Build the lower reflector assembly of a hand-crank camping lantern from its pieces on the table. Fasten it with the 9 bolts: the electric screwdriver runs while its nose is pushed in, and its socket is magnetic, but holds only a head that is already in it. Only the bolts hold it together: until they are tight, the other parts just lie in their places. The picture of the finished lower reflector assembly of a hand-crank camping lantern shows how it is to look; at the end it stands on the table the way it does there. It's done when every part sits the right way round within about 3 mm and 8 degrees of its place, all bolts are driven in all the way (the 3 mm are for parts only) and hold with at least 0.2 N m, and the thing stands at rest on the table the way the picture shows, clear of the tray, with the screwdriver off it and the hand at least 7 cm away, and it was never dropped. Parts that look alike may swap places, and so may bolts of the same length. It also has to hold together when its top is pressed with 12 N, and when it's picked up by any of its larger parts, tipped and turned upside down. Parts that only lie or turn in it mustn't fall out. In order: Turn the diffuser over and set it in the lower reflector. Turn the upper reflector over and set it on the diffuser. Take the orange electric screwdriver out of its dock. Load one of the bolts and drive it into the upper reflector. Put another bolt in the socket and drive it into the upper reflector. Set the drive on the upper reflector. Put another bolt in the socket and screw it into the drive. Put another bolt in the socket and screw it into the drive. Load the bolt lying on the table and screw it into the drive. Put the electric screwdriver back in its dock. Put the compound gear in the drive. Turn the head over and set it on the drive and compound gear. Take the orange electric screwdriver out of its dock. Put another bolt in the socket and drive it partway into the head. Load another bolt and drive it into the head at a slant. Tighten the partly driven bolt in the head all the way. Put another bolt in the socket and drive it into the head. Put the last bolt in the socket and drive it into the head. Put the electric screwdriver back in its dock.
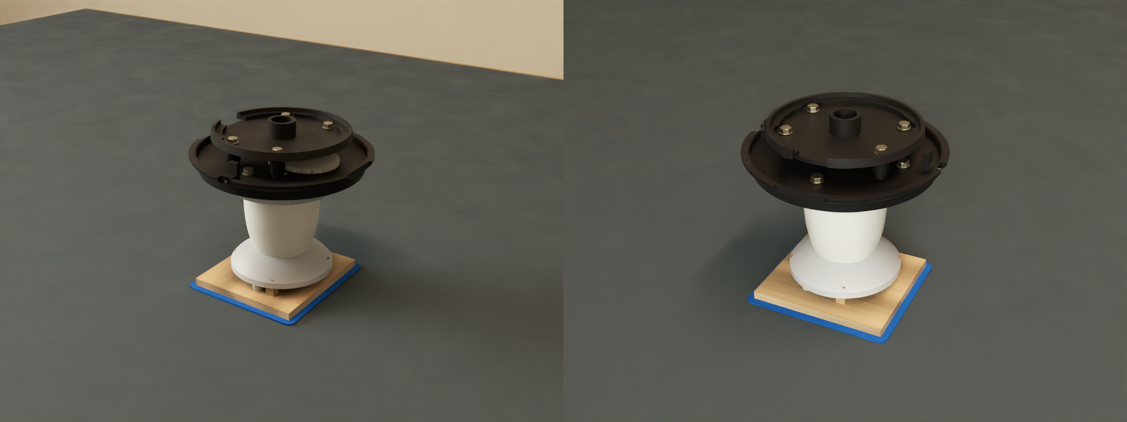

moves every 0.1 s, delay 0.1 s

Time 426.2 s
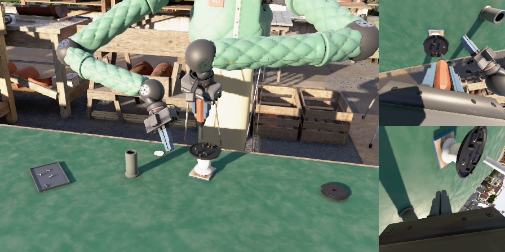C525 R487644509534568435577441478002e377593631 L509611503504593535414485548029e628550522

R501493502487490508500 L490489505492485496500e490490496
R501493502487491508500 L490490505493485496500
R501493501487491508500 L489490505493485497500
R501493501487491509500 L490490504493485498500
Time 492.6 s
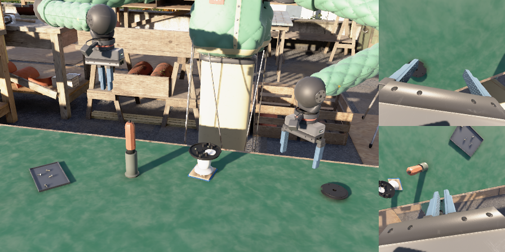C525 R435599525499600500402499518012e361549627 L592642487499600499436500577110e696545556

L550510494500491500500e517499516
L548512495500491500500
L539514497500493499500
L527515498500495499500
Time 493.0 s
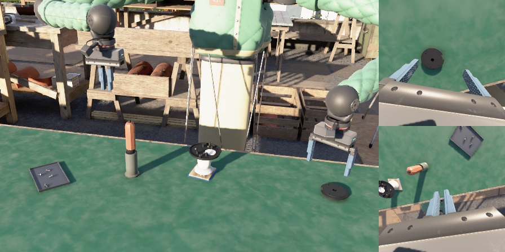C525 R435599525499600500402499518012e361550627 L613647484499600500426500568110e704545564

L517516499
L506511500499499500500
L501507501
hold
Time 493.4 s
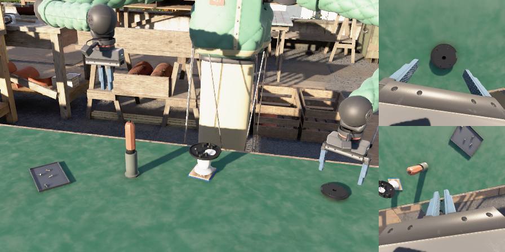C525 R435598525499600500402499518012e361550627 L620654483500600499424500565110e705547565

hold
hold
hold
hold
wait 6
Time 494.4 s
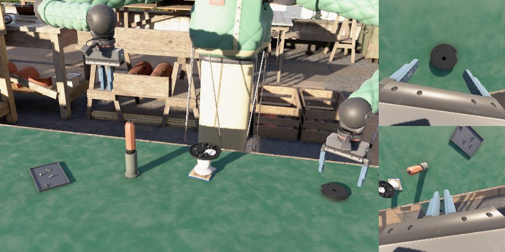C525 R435598525499600500402499518012e361550627 L620654483500600499424501565110e705547565

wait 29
L499499501500501500495
L499500500500503500500
L499503500500505500500
L498506500500509500500
L497509499500513500500e490504490
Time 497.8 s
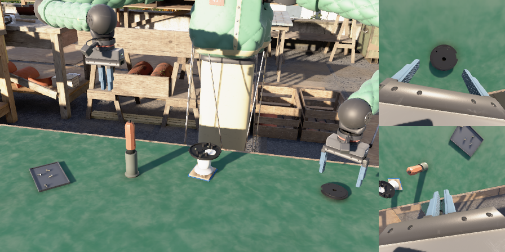C525 R435598525499600500402499518012e361550627 L619656483500600499428500570105e704548564

L496510499500515500500
L497511499500515500500
L497514500500513500500
L497513501499510500500
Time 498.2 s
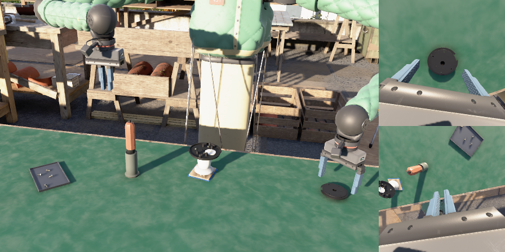C525 R435599525499600500402499518012e361550627 L618661482500600500445500583105e701549562

L499512502499507500500
L500509501500504500500
L500505501
L500501501
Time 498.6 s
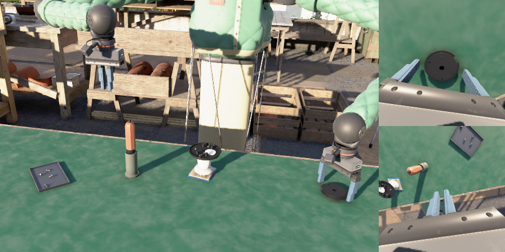C525 R435598525499600500402499518012e361550627 L617667482500600500453500588105e700551561

hold
L500499501500500500460
L499499501500500500460
L499498500500500500460
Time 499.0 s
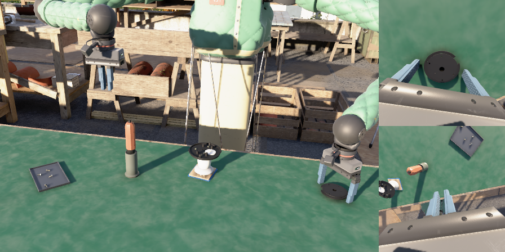C525 R435598525499600500402499518012e361550627 L617667483500600500453500588103e700552561

L500498500499500500460
L500498501499500500490
L500498502500500500490
L500498501500500500490
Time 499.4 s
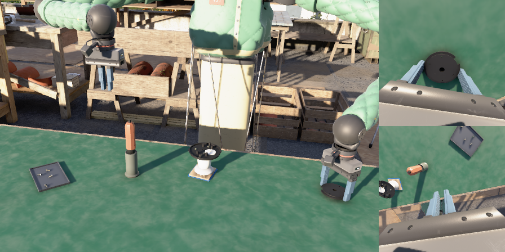C525 R435598525499600500402499518012e361550627 L617667482499600499453501588082e700552562

hold
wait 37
R500499501500500500540
R503499500500500498540 L500495501
R506498498499500496540 L499490501
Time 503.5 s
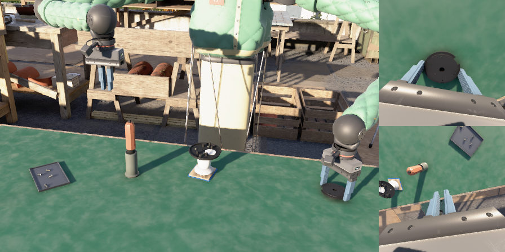C525 R435599525499600500402499518027e361550627 L617667482499600499453500588082e700551562

R512497495498500492540 L496482501500500502500e498494496
R517497493498500488540 L491476502501501504500
R522497491497500486540 L482472502501503507500
R524496489497500484525 L473472501501505511500
